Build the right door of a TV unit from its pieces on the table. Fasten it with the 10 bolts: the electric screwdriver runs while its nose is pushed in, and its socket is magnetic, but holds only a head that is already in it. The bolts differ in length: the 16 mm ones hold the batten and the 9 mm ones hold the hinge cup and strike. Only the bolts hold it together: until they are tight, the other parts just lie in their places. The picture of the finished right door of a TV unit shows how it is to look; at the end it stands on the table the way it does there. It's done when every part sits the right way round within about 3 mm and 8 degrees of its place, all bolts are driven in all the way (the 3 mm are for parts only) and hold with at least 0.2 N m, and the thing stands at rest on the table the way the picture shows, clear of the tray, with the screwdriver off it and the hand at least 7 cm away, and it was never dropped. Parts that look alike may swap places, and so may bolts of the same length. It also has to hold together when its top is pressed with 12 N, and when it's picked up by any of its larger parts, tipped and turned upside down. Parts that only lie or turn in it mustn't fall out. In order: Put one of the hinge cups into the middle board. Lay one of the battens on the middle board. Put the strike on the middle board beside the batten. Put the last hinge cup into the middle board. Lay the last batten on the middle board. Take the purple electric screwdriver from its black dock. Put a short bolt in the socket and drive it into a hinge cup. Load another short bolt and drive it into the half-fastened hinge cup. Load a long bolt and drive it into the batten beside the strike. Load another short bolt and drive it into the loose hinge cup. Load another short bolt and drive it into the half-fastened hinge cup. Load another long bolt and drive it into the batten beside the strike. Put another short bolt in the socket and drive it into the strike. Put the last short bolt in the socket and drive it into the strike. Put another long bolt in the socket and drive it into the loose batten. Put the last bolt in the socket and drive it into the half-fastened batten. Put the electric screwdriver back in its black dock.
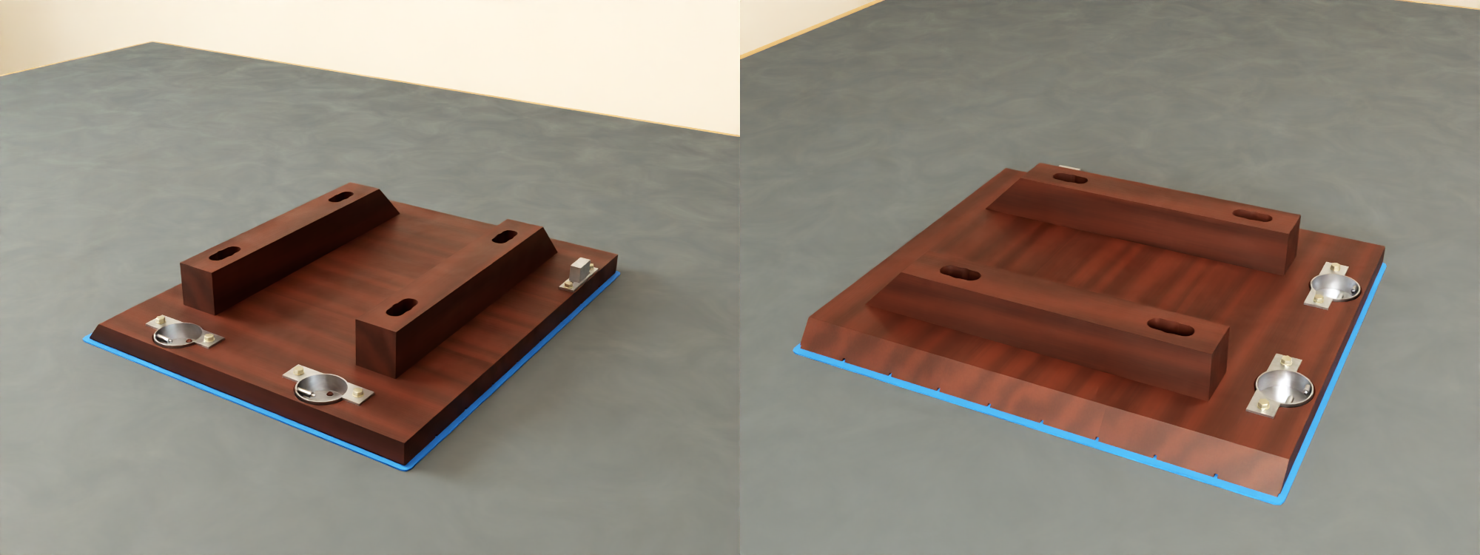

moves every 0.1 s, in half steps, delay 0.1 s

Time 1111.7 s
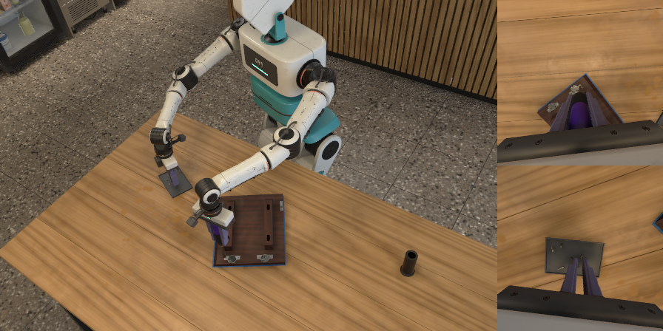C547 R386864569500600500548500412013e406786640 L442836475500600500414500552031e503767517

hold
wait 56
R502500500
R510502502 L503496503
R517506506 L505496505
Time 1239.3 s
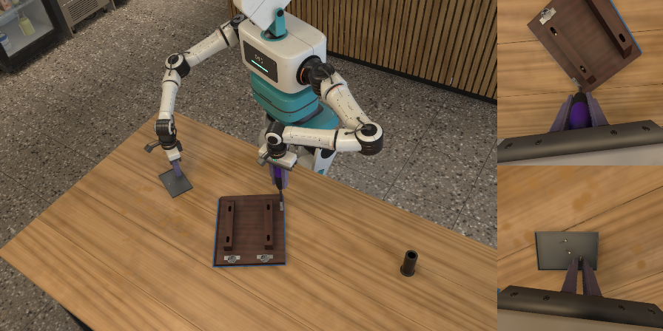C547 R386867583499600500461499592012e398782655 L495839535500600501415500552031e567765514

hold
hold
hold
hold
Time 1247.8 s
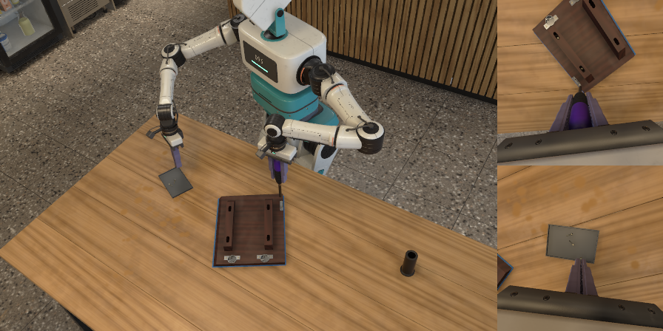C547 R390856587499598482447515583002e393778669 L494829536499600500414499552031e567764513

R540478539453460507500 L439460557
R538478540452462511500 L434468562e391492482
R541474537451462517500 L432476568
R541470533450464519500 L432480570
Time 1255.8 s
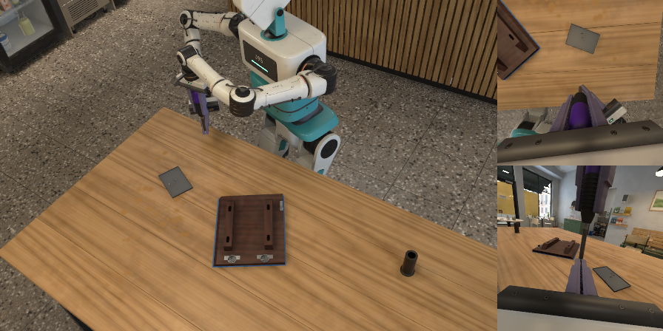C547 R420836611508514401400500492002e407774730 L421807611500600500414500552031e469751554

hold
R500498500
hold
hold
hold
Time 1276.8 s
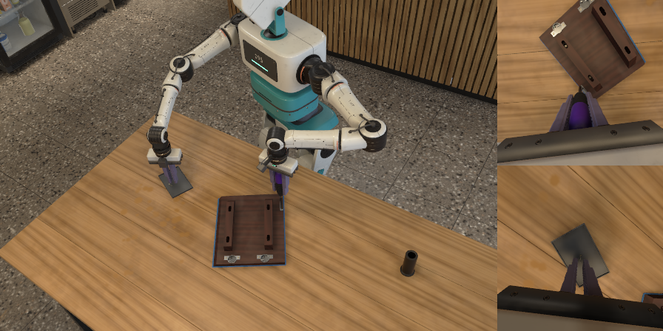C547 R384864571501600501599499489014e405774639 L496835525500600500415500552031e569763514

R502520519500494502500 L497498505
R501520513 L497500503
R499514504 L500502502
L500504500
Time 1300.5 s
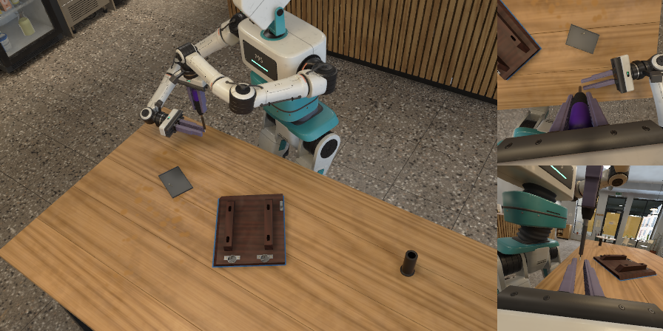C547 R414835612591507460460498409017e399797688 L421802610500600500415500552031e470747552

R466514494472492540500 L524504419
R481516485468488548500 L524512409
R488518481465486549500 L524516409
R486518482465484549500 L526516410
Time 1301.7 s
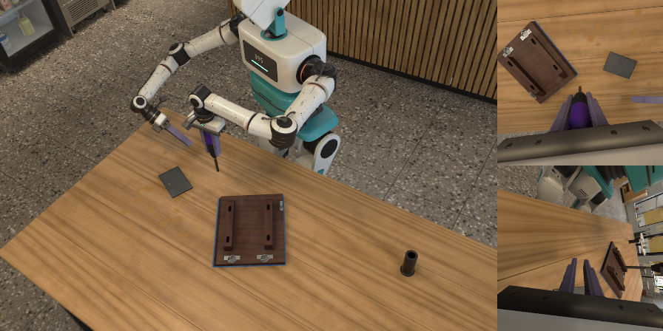C547 R402845603569566471539432438017e395788686 L437811553500600501415500553031e502756518

R481518483481460543500 L525516405
R484516482484458541500 L525516405
R482514481486456540500 L523526423
R480516483486456540496 L517540448
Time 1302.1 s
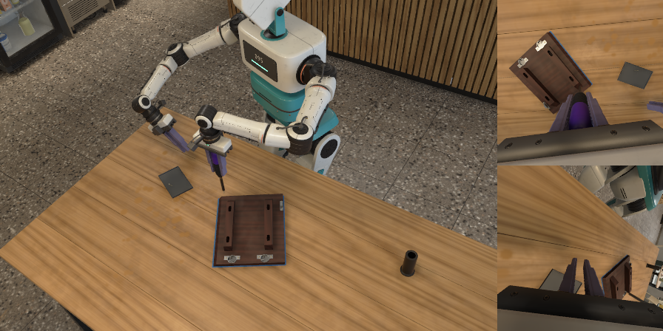C547 R398849599553582479575443466017e394786681 L443815532500600501415500553031e514759512

R479514485489454538500e495482478 L510544474
R481514487493452537500 L506542493
R481512485495450536506 L504528501
R481512485500448535500 L501510502
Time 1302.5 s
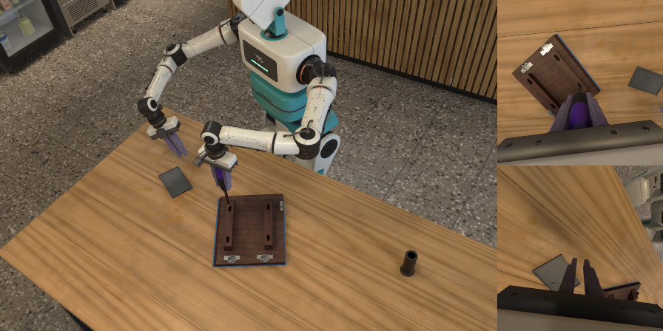C547 R393853595531594488595470506013e393782675 L446826525501600500415500553031e519763511

R479510487502448533500 L500498502500500502500
R481510487505450532500
R481520487506454528500
R482534488507458522500
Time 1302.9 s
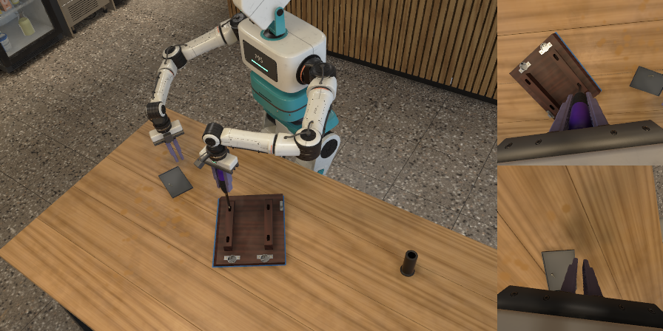C547 R389855592512599496592491539013e394780668 L446826525500600500415500553031e519763511

R486542490504474515500
R493542496502490507500
R498530501e504506493
R500512500
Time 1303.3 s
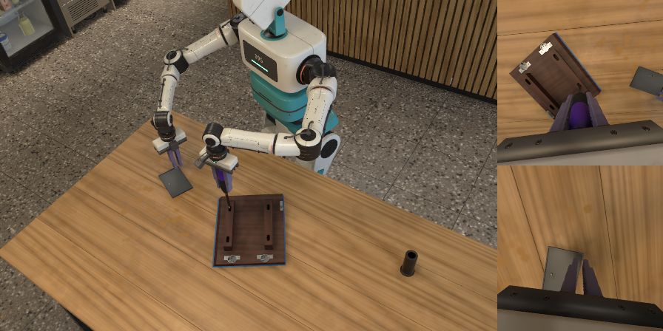C547 R387864590500600502582499558013e396783662 L446826525500600500415500553031e519763511

hold
hold
hold
hold
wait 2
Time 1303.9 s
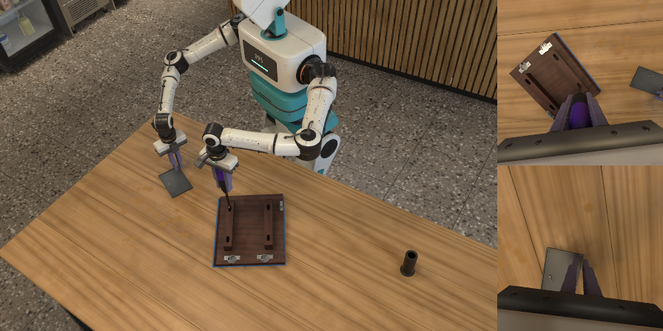C547 R387865590500600501582499557013e396782662 L446826525500600500415500553031e519763511

hold
hold
hold
hold
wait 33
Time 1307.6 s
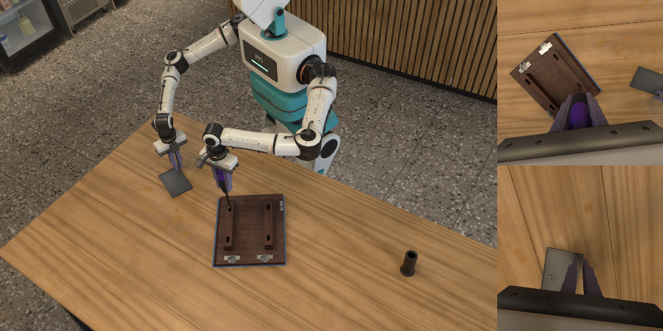C547 R387865590500600501582499557013e396782662 L446826525500600500415500553031e519763511

hold
hold
hold
hold
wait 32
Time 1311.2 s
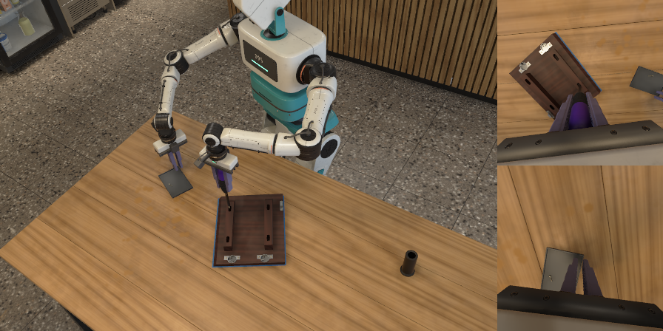C547 R387865590500600501582499557013e396782662 L446826525500600500415500553031e519763511

hold
hold
hold
hold
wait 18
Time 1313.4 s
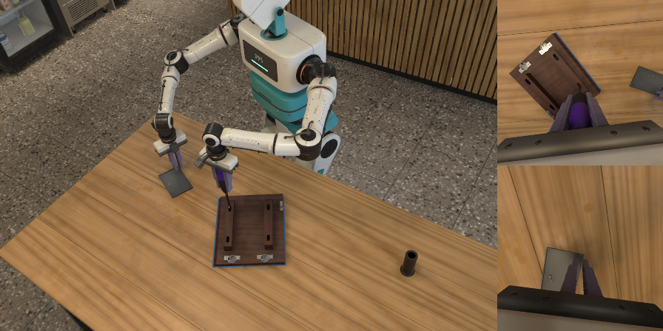C547 R387865590500600501582499557013e396782662 L446826525500600500415500553031e519763511

hold
hold
hold
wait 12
R502486500 L500502498
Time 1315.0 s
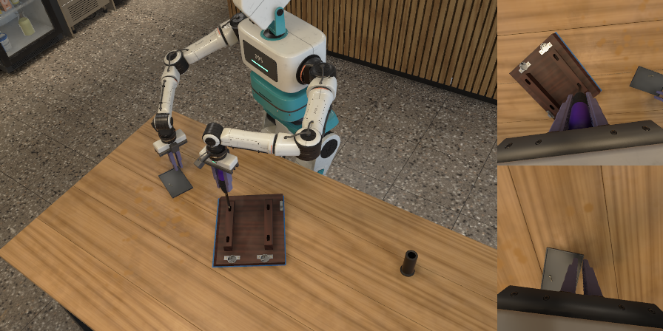C547 R387865590500600501582499557013e396782662 L446826525500600500415500553031e519763511

R502466500 L501510496
R500446500 L501516496
R500434500 L500516500
R500438500 L498512501
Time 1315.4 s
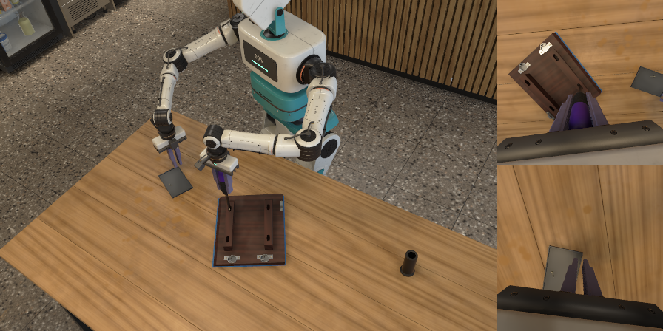C547 R387858590500600501582499557013e395780663 L446828524500600500415500553031e519764511

R500452502 L498510501
R500472502 L500506500
L501504502
L501504502
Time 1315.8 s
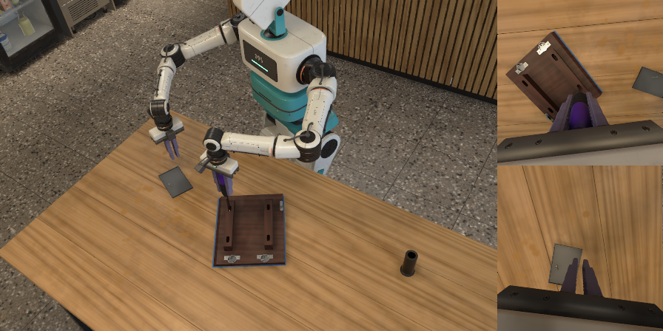C547 R387847590500600501582499557013e393775664 L445831525500600500415500553031e519765511

L502506500
L502508500
L502510500
L502510499
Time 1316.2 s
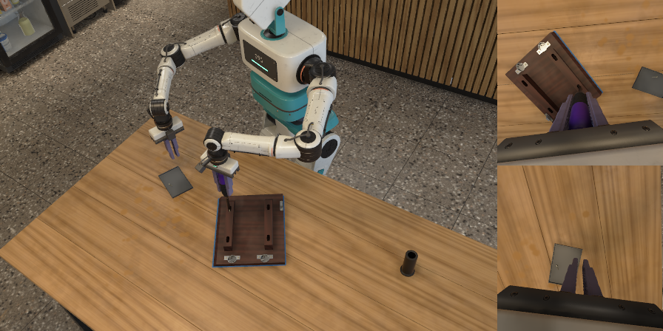C547 R387847590500600501582499557013e393775664 L446831525499600500415500553031e519766511

R500500500 L502510499
L504510499
L504512501
hold
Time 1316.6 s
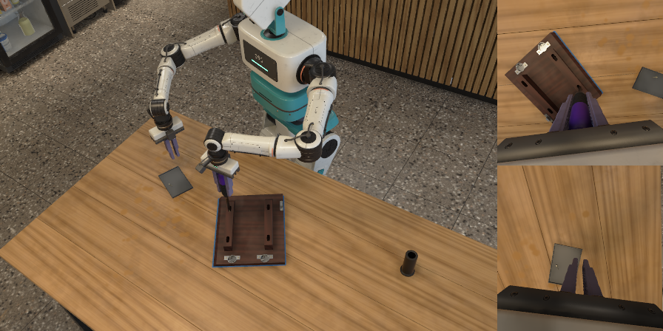C547 R387847590500600501582499557013e393775664 L446832525499600500415499553031e520766511

hold
hold
hold
hold
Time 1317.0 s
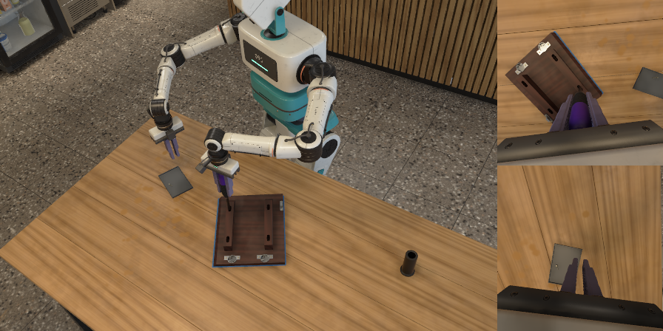C547 R387847590500600501582499557013e393775664 L446832525499600499415499553031e520766511

hold
hold
hold
hold
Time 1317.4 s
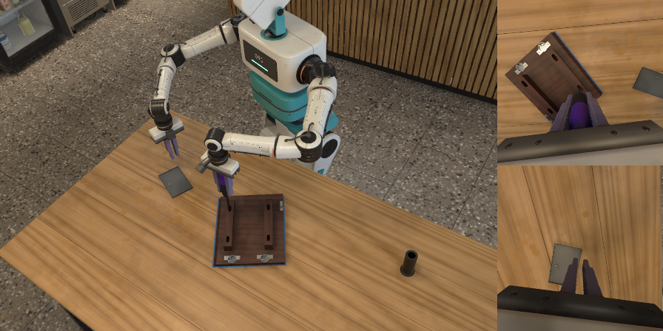C547 R387847590500600501582499557013e393775664 L446832525499600499415499553031e520766511

hold
hold
hold
hold
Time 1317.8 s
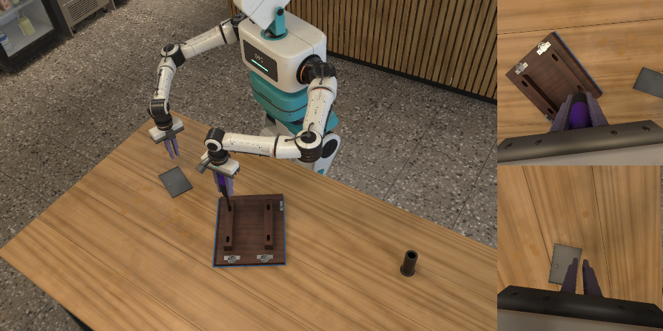C547 R387847590500600501582499557013e393775664 L446832524499600499415500552031e520766511

hold
hold
hold
hold
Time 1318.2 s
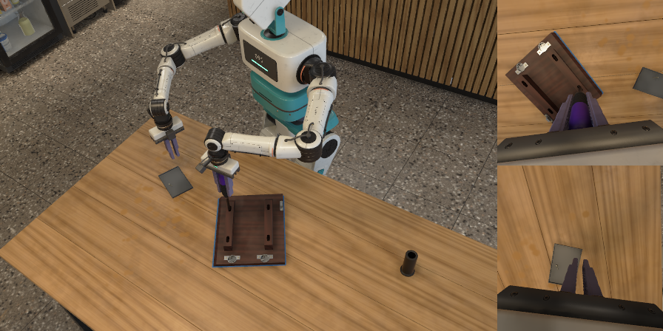C547 R387847590500600501582499557013e393775664 L446832524499600499415500552031e520766511

hold
hold
hold
hold
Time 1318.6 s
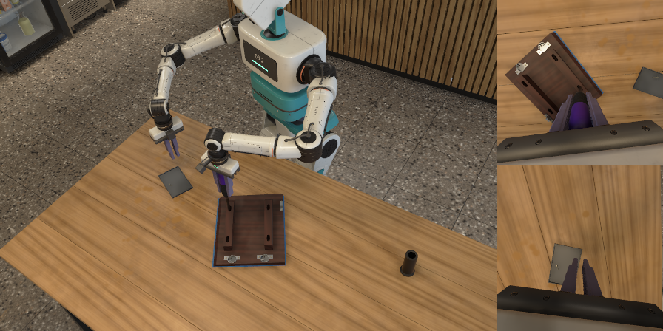C547 R387847590500600501582499557013e393775664 L446832525499600499415500553031e520766511

hold
hold
hold
hold
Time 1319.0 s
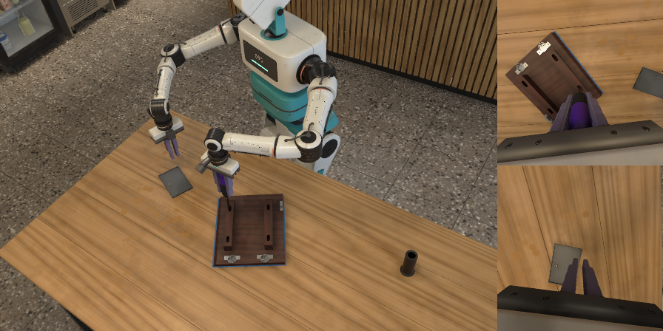C547 R387847590500600501582499557013e393775664 L446832525499600499415499553031e520766511

hold
hold
hold
hold
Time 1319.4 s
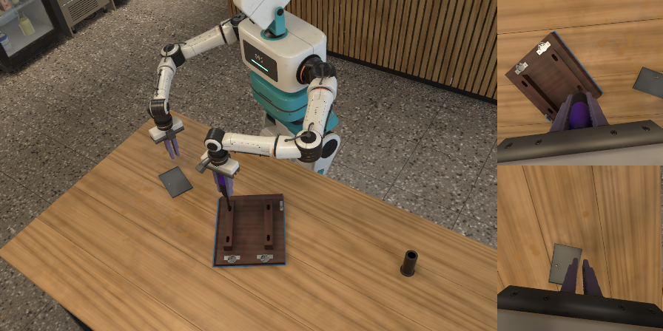C547 R387847590500600501582499557013e393775664 L446832525499600499415499553031e520766511

hold
hold
hold
hold
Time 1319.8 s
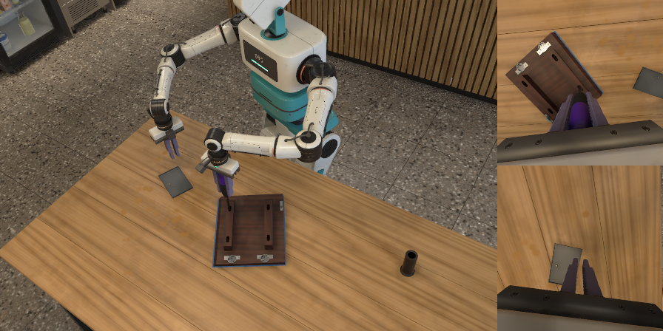C547 R387847590500600501582499557013e393775664 L446832525499600499415500553031e520766511

hold
hold
hold
hold
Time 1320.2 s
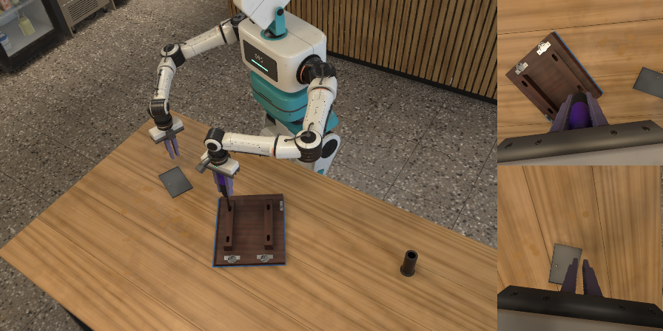C547 R387847590500600501582499557013e393775664 L446832525499600499415500553031e520766511

hold
hold
hold
hold
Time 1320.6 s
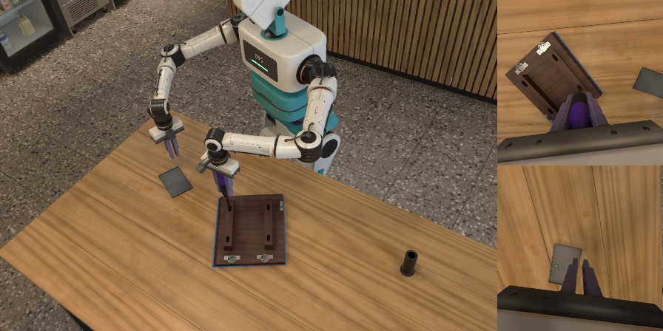C547 R387847590500600501582499557013e393775664 L446832525499600499415499553031e520766511

hold
hold
hold
hold
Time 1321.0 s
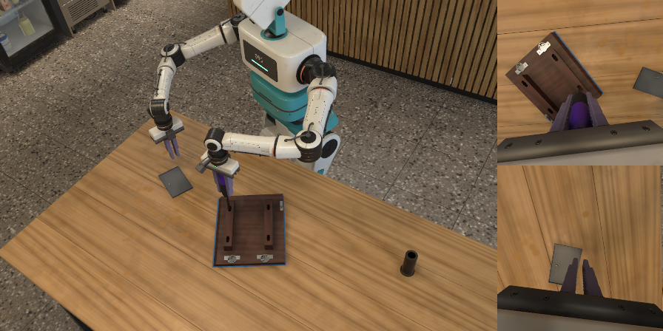C547 R387847590500600501582499557013e393775664 L446832524499600499415500552031e520766511

hold
hold
hold
hold
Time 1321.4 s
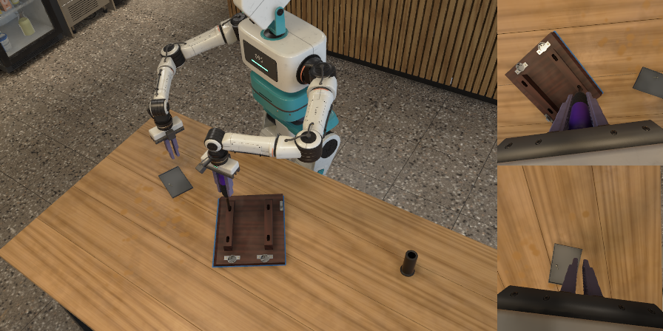C547 R387847590500600501582499557013e393775664 L446832525499600499415500553031e520766511

hold
hold
hold
hold
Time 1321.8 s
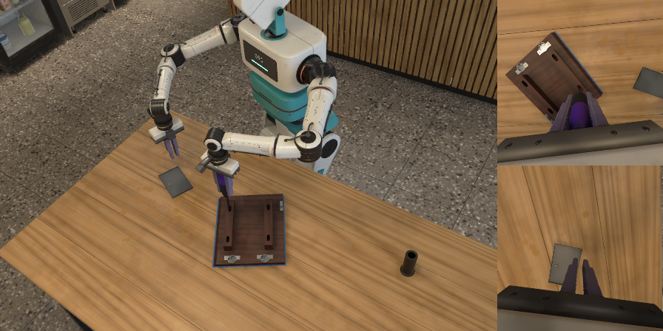C547 R387847590500600501582499557013e393775664 L446832524499600499415500552031e520766511

hold
hold
hold
hold
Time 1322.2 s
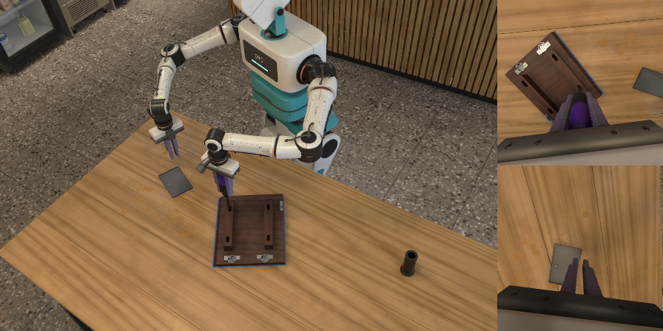C547 R387847590500600501582499557013e393775664 L446832525499600499415499553031e520766511

hold
hold
hold
hold
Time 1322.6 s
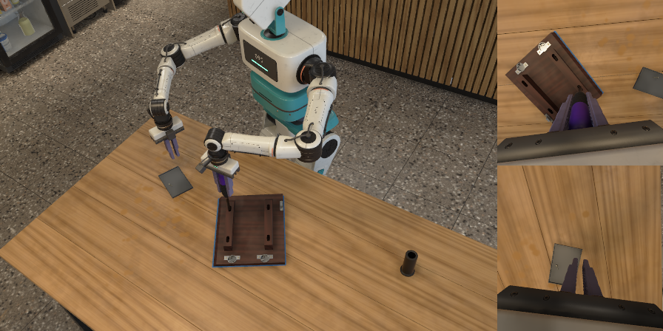C547 R387847590500600501582499557013e393775664 L446832524499600499415500552031e520766511

hold
hold
hold
hold
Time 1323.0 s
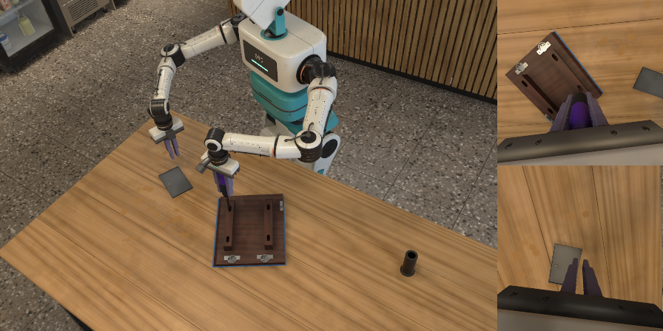C547 R387847590500600501582499557013e393775664 L446832524499600499415500552031e520766511

hold
hold
hold
hold
